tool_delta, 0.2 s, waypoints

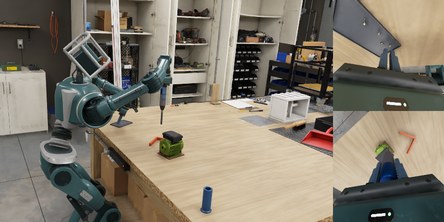R 6 446 1842, 0 100 0, -20 0 98, 35. L -308 761 2267, -38 93 0, 0 0 -100, 7. Base. Camera 795, 2 28 96, 100 -6 0

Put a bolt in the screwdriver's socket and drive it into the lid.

R493547498500500502465 L502500503500500500501 B500500500
